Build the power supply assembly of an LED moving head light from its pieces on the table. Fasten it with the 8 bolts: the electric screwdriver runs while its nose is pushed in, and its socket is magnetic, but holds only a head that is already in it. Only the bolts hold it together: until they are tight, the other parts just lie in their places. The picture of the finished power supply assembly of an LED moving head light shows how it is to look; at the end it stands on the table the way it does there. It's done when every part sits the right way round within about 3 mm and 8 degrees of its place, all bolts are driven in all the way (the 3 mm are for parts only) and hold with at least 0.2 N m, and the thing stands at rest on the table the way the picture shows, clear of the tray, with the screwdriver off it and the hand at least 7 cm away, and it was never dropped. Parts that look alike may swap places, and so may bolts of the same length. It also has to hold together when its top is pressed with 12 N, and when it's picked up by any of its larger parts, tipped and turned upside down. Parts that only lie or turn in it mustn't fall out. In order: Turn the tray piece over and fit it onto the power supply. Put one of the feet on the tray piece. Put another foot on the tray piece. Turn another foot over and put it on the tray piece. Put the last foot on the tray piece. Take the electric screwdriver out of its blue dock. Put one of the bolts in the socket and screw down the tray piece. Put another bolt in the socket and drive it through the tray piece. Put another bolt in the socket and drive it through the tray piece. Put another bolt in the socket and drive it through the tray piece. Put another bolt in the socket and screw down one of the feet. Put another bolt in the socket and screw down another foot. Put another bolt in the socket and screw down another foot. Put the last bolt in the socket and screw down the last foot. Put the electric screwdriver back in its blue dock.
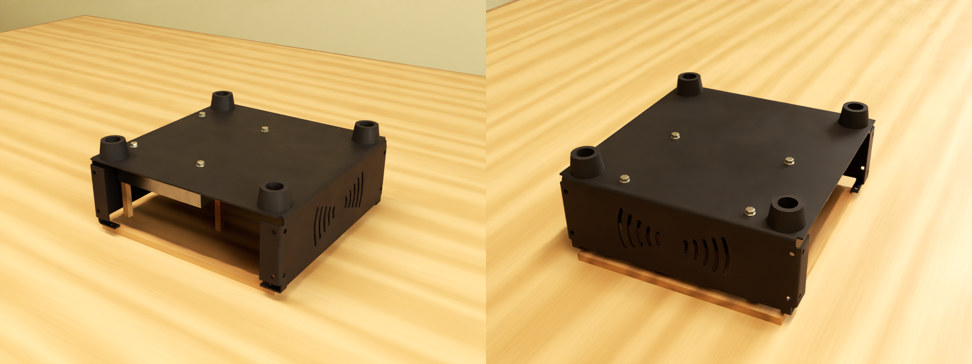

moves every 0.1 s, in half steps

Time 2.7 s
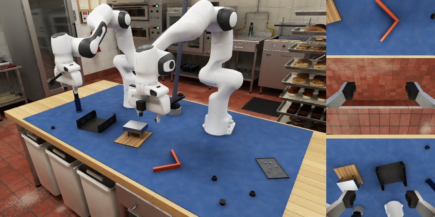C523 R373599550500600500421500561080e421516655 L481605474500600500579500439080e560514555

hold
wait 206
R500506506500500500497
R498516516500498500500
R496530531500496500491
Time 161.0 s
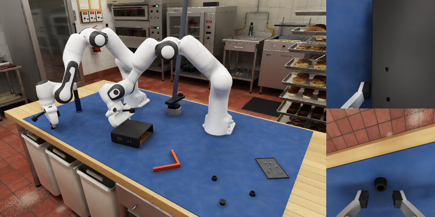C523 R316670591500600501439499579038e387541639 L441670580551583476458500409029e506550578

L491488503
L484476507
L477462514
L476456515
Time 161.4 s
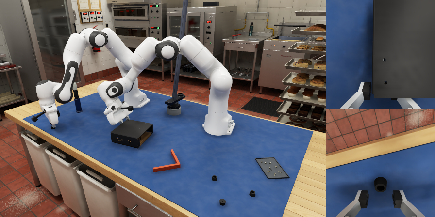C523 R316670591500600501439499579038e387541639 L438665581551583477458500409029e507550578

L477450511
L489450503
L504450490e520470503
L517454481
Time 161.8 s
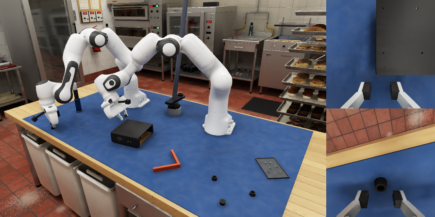C523 R316670591500600501439499579038e387541639 L436655582550583477458500409029e509546579

L520466481
L514478486
L507490493
hold
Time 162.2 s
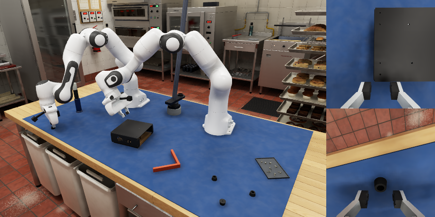C523 R316670591500600501439499579038e387541639 L439649579550583477458500409029e513541578

hold
hold
hold
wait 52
L490506507
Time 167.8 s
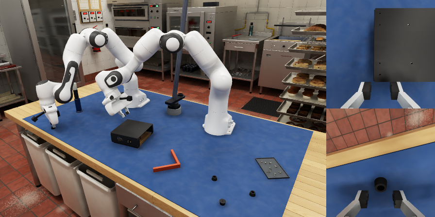C523 R316670591500600501439499579038e387541639 L439650579551583477458500409029e513541578

L478514515500500500505
L478530521
L480540519500500500503
L496546510
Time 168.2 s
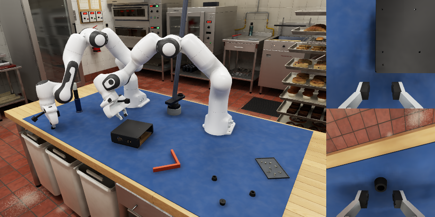C523 R316670591500600501439499579038e387541639 L434656582551583477458500409034e508547579

L510544499500500500497
L519538491
R500500500 L522536488
L520530489
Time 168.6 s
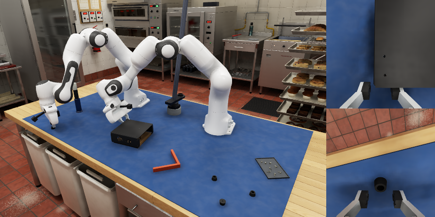C523 R316670591500600501439499579038e387541639 L438664581551583477458500409031e507550579

L517526492
L510516496
L503506497500500500503
hold
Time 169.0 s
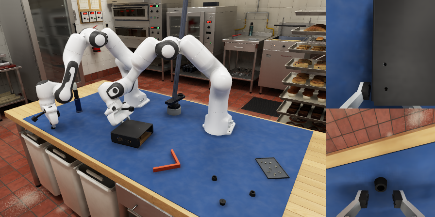C523 R316670591500600501439499579038e387541639 L440667580551583477458500409033e507550579

hold
L501500501500500500495
hold
hold
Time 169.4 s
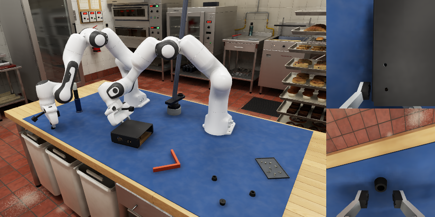C523 R316670591500600501439499579038e387541639 L440667580551583477458500409029e507550579

hold
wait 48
L500502500
L503506500500500503500
L503510500
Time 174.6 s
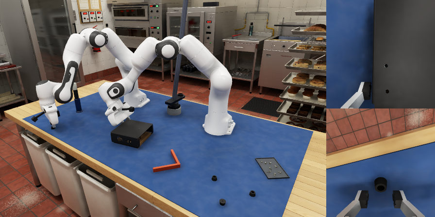C523 R316670591500600501439499579038e387541639 L441668580550583477458500409029e507549579

L504510499
L503508497
L503506497
L501506499
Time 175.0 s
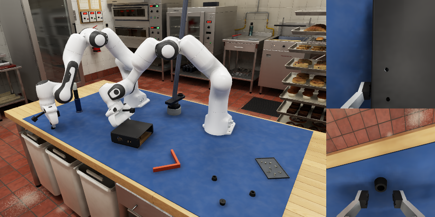C523 R316670591500600501439499579038e387541639 L441670580550583477458500409029e507550579

hold
hold
L503502500501500499494
hold
hold
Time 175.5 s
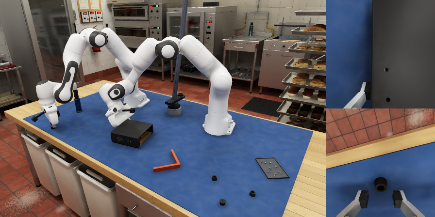C523 R316670591500600501439499579038e387541639 L441670580550583477458500409023e507550579

hold
L503502500500500500476
hold
hold
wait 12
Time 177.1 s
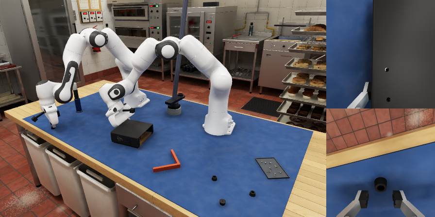C523 R316670591500600501439499579038e387541639 L441670580550583477458500409016e507550579

hold
hold
hold
hold
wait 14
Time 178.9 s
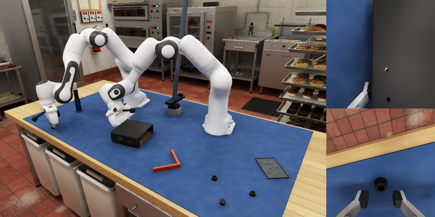C523 R316670591500600501439499579038e387541639 L441670580550583477458500409016e507550579

L499504499
hold
hold
hold
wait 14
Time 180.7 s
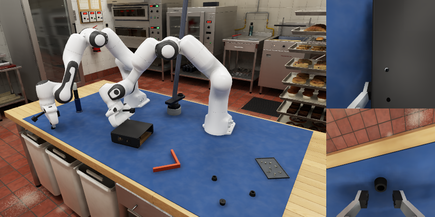C523 R316670591500600501439499579038e387541639 L441670580550583477458500409016e507550578

hold
hold
hold
hold
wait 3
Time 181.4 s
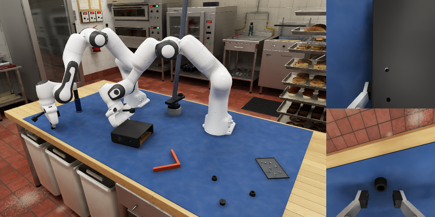C523 R316670591500600501439499579038e387541639 L441670580550583477458500409016e507550578

hold
hold
hold
hold
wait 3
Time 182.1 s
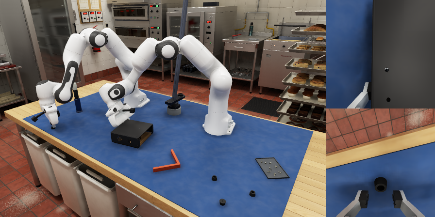C523 R316670591500600501439499579038e387541639 L441670580550583477458500409016e507550578

hold
hold
hold
hold
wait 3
